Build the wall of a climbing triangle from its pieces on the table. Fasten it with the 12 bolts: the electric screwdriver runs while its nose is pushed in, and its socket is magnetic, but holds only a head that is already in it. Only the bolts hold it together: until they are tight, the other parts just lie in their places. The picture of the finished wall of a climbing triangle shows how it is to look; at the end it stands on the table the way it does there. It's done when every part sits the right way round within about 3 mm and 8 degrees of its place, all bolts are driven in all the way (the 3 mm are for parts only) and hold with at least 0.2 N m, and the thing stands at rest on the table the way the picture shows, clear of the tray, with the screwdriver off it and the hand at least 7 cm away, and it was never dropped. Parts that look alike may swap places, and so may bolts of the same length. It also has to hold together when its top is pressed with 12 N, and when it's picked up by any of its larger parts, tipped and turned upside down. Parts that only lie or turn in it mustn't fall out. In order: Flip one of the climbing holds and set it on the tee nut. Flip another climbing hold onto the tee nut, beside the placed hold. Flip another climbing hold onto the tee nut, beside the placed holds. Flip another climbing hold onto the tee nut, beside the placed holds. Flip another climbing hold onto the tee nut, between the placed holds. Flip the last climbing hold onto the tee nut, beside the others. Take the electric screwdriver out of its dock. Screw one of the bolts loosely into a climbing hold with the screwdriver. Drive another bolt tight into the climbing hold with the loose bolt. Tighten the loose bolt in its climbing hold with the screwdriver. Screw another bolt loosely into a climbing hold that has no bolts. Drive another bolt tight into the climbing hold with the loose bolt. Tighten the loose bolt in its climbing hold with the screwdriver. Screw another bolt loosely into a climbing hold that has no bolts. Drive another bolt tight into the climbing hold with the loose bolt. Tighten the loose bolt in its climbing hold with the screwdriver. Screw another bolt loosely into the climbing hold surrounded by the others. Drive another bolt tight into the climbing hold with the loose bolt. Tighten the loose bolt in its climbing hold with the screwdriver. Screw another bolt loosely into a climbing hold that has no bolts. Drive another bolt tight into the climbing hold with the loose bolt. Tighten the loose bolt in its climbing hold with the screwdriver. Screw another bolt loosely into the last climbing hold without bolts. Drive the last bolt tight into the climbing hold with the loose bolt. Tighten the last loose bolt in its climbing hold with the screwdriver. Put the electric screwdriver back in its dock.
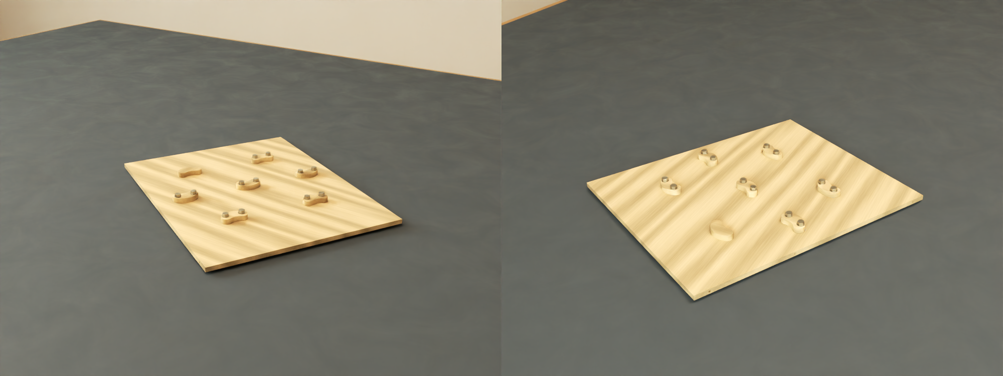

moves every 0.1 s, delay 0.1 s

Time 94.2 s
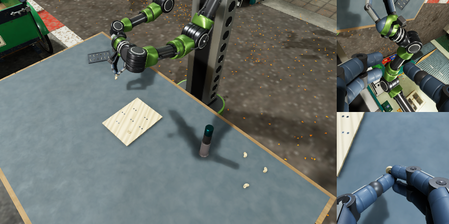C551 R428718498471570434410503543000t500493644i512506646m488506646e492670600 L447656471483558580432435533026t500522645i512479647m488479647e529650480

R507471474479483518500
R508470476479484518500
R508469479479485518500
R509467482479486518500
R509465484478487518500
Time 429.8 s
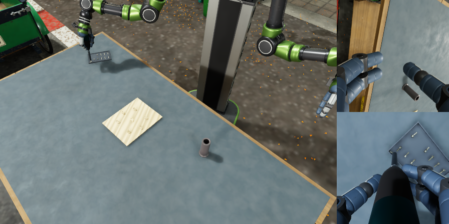C551 R377712550486599504534501594021t500480645i512519646m488517646e477660555 L651681394469584455449445434026t500522646i512479647m488479647e623668493

R535505505513460528500
R533508509513460528500
R530511512512460528500
R527513515512461527500
R524516517512463526500
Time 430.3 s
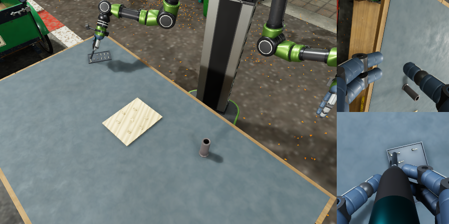C551 R389714552449586504485487598021t500480645i512519646m488517646e499668553 L651681394469584455449445434026t500522646i512479647m488479647e623668493

R521518519512464525500
R517520521512465524500
R514521523511465524500
R511521524511466523500i500482493
R509521525511467523500
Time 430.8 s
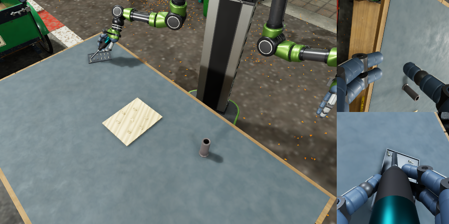C551 R396721559426565485450460577021t500480645i512519646m488517646e509669553 L651681394468584455449445434026t500522646i512479647m488479647e623668493

R506519525511468522500
R504517523510471520500
R502514518508476516500
R500510513506483512500
R500505508504490507500
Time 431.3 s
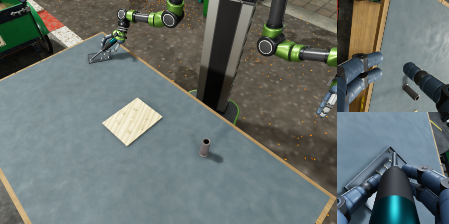C551 R398728567421546461439436547021t500480645i512519646m488517646e504668557 L651681394468584455449445434026t500522646i512479647m488479647e623668493

hold
R501499501501498501500
hold
R501499500
hold
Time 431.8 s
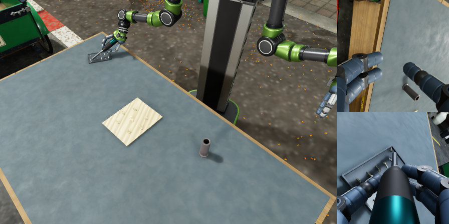C551 R398729569422543455439430539021t500480645i512519646m488517646e502668559 L651681394468584455449445434026t500522646i512479647m488479647e623668493

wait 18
R502500498
R503502495
R503504493
R503506492
R502505494
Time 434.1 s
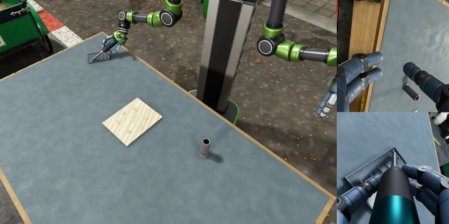C551 R399730567422543455439430539021t500480645i512519646m488517646e502668559 L651681394468584455449445434026t500522646i512479647m488479647e623668493

R502504497
R501502499
Rm500483492
hold
hold
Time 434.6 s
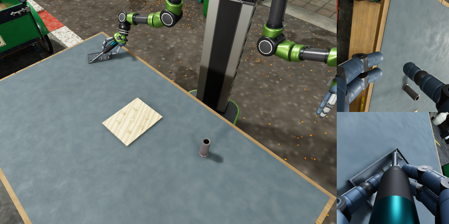C551 R399732566421543455440430539021t500481645i512519646m488517646e503668558 L651681394468584455449445434026t500522646i512479647m488479647e623668493

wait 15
R500499501
R498498501
R497498501
R496498501
R496498500
R495499500m500483493
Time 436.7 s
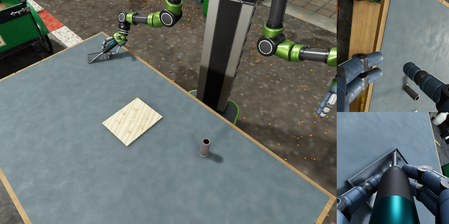C551 R398732566422543455440430539021t500481645i512519646m488517645e502668558 L651681394468584455449445434026t500522646i512479647m488479647e623668493

R496499498
R496499498
R498499497
R499499496
R500499496
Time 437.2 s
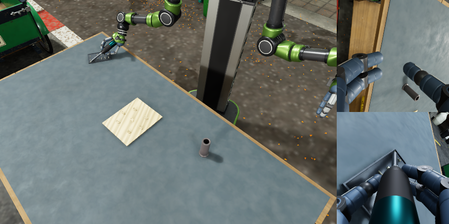C551 R397732565422543455440430539021t500481645i512519646m488517646e501668559 L651681394468584455449445434026t500522646i512479647m488479647e623668493

R501499497
R501499498
hold
R500499499
hold
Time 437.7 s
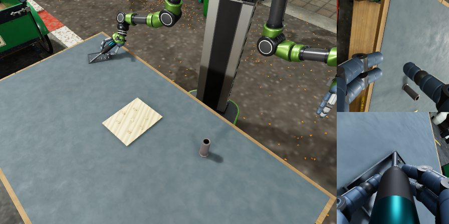C551 R397732564422543455440430539020t500481645i512519646m488517646e502668558 L651681394468584455449445434026t500522646i512479647m488479647e623668493

R500499499500499500500
hold
hold
hold
hold
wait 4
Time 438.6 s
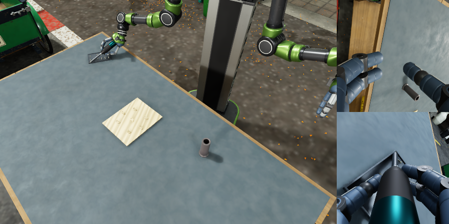C551 R397732564422543455440430539020t500481645i512519646m488517646e502668558 L651681394468584455449445434026t500522646i512479647m488479647e623668493

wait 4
R500499500498500499500
R499499500490504494500
R499499500481509488500
R499499500472515482500
R499499499465518479500
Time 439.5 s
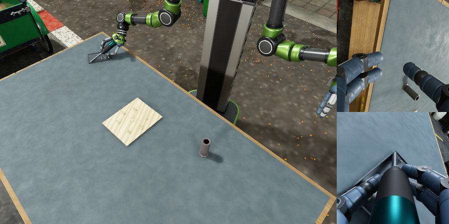C551 R397731564422543455438439549020t500481645i512519646m488517646e500667559 L651681394468584455449445434026t500522646i512479647m488479647e623668493

R500499499461521477500
R500499499459522475500
R501499499458522475500
R500499499458522475500
R500499500458522475500
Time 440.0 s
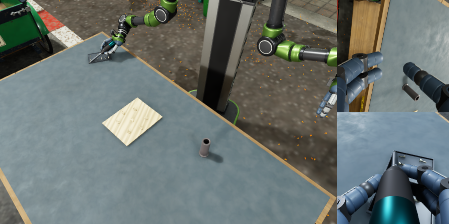C551 R396731564422543455447494585020t500481645i512519646m488517646e495666564 L651681394468584455449445434026t500522646i512479647m488479647e623668493

R500498500459522475500
R500499500459522475500
R500499500461521476500
R500499500467518479500
R501499500476513485500
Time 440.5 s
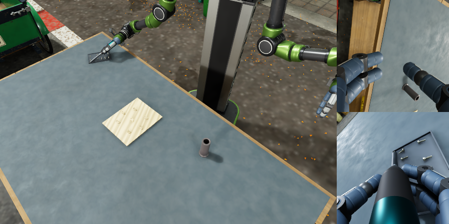C551 R396731564422542454481554582020t500481645i512519646m488517645e493665566 L651681394468584455449445434026t500522646i512479647m488479647e623668493

R502499501490505494500
R503500501505497502500
R503500501520489511500
R502500501530484517500
R501500501533482519500
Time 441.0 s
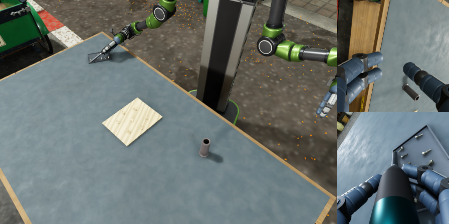C551 R397731564422542454483557580020t500481645i512519646m488517646e493665566 L651681394468584455449445434026t500522646i512479647m488479647e623668493

R499500500533481519500
R499500500532482518500
R499500499532482518500
R500501500534481519500
R500500500537480521500
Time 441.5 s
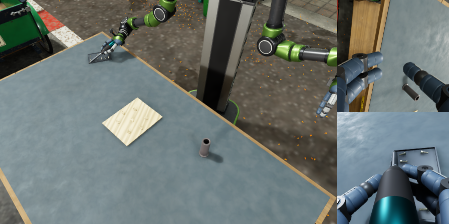C551 R396731564422543454454510588020t500481645i512519646m488517646e493665565 L651681394468584455449445434026t500522646i512479647m488479647e623668493

R500500501539478523500
R500500501541477524500
R500499502541477524500
R501499502539479522500
R501497502531483517500
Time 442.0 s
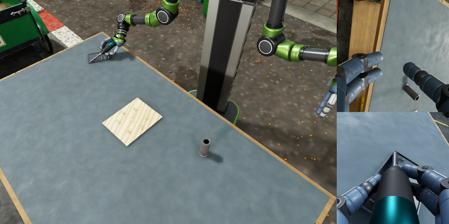C551 R396732564422543454438451561020t500481645i512519646m488517646e497667562 L651681394469584455449445434026t500522646i512479647m488479647e623668493

R502496503522488512500
R502494503
R503492503506497503500
R503490502502500500500
R503487499501502497500
